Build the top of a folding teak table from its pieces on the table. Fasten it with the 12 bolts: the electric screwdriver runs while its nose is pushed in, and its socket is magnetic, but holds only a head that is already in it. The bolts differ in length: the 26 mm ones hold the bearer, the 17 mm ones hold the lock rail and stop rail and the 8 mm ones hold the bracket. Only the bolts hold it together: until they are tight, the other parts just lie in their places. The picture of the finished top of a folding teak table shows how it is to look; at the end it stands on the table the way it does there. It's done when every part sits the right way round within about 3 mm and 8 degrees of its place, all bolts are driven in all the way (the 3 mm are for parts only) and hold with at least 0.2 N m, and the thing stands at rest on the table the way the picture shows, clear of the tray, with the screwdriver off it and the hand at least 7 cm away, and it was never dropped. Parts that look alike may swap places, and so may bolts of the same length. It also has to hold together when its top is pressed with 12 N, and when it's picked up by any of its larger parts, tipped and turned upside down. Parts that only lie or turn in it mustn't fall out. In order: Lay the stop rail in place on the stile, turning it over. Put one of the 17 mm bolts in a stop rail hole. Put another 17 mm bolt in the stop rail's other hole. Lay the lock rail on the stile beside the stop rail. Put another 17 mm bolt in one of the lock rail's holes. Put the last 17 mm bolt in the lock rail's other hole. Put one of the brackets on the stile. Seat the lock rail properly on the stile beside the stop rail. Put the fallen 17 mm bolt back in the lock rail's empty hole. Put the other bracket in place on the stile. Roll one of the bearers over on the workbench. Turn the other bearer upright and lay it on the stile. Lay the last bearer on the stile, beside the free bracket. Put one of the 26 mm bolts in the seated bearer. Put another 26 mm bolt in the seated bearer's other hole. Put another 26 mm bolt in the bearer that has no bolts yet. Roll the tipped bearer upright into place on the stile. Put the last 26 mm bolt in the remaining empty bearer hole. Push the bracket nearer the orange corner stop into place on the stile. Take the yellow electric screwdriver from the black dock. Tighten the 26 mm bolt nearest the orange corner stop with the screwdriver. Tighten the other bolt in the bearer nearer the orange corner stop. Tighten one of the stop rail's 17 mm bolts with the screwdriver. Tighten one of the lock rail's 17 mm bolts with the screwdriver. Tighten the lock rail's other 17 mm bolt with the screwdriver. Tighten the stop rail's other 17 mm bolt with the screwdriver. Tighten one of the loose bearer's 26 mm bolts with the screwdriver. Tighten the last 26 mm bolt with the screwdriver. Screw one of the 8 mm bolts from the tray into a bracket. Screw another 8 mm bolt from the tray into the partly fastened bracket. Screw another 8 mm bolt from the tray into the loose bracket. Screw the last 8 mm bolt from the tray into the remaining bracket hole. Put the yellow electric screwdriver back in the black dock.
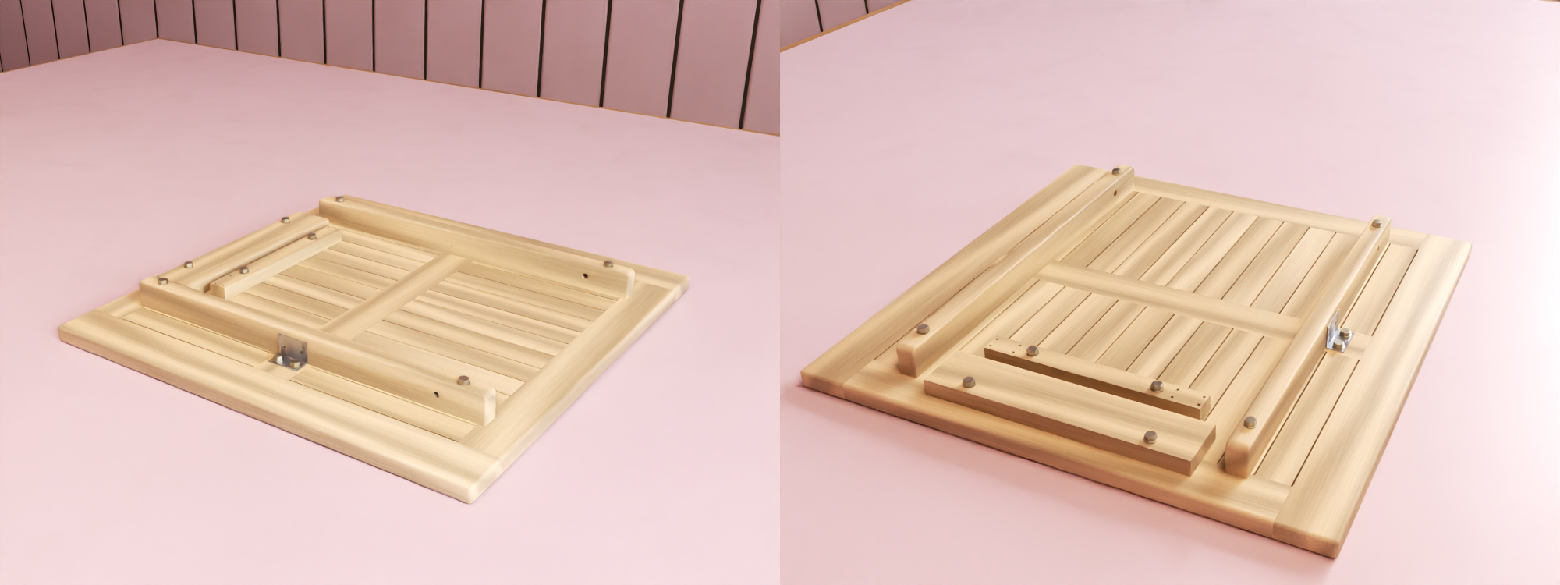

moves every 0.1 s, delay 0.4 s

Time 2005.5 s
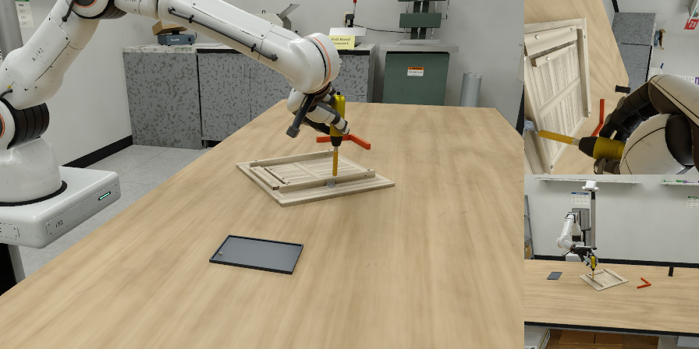C520 R540563498567560544445499584024t522545676i533591678m508589678r486561580l469559573e422489469

hold
hold
hold
hold
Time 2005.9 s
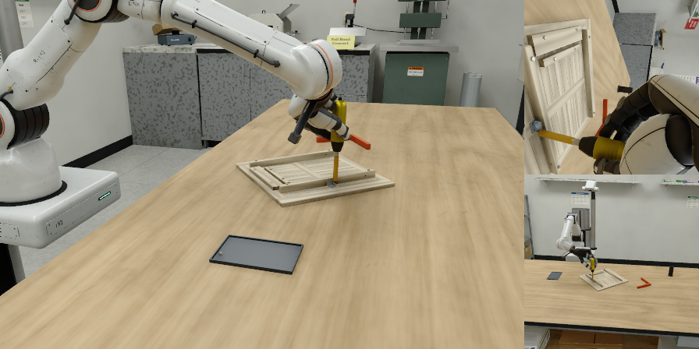C520 R540566497566560545445499584024t522545676i533591678m508589678r486561580l469559573e423491469

hold
hold
hold
hold
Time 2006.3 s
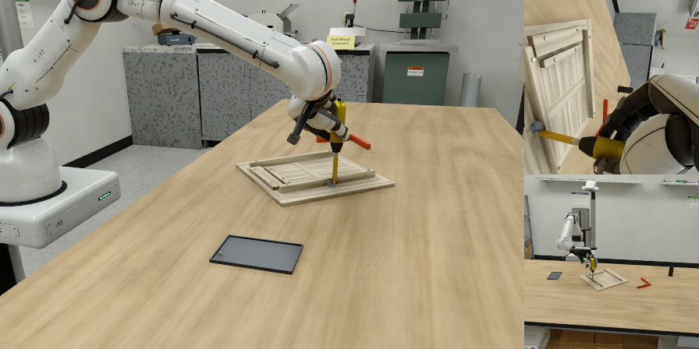C520 R540566498567560544445499584024t522545676i533591678m508589678r486561580l469559573e423490469

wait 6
R499499499
R499500498
R499500498
R498500499
R498500500
R499500500
R499499501
R498499501
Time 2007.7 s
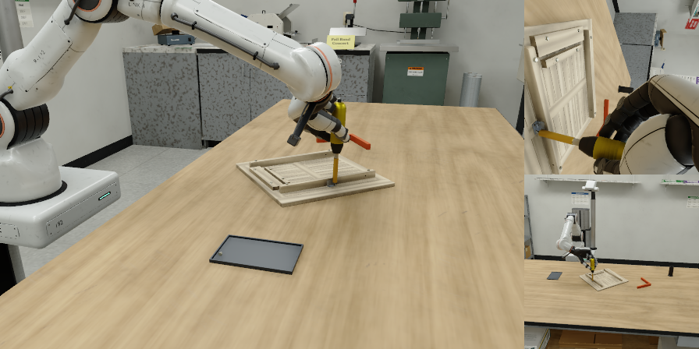C520 R540567497567560544445499584024t522545676i533591678m508589678r486561580l469559573e423491468

R498499501
hold
R499499499
R499499499
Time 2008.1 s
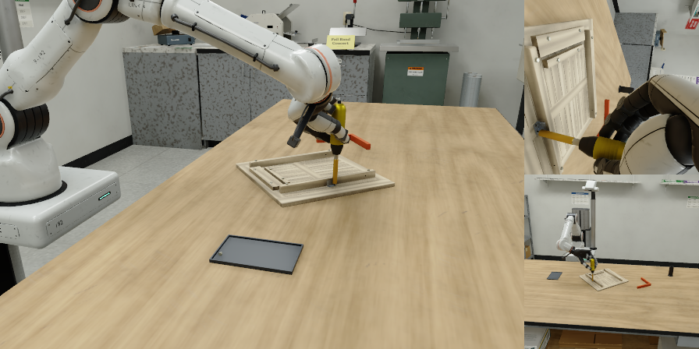C520 R540567498567560544445499584024t522545676i533591678m508589678r486561580l469559573e424491469

hold
hold
hold
hold
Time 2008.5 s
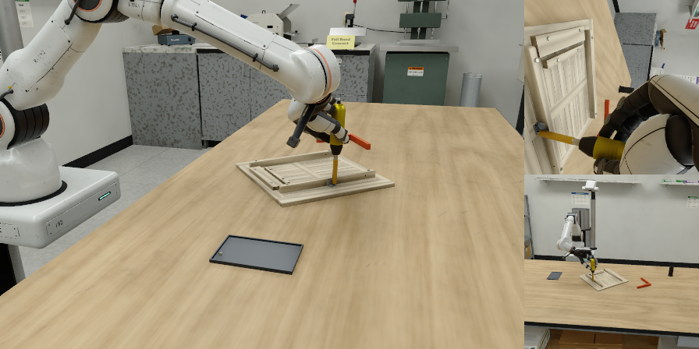C520 R540568498567560544445499584024t522545676i533591678m508589678r486561580l469559573e424491469

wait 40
R498499500
R498502500
R499504499
R499506499
hold
hold
R499504499
